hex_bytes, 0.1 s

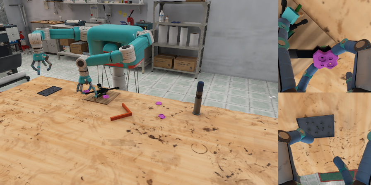R -658 455 1273, 0 100 1, -98 0 -19, 51, tips 0 -33 113, 96 0 108, 0 32 113, -92 0 112. L -356 586 1200, 0 100 -1, -39 -1 -92, 37, tips 0 25 111, 78 0 121, 0 -26 111, -75 0 122. Base. Camera 635, 0 44 90, 100 0 0

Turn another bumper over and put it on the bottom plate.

80080080080080080097A800800800800800800800800800800800800800800800800800800D2A8008228148008008008007DA80D800800800800800800
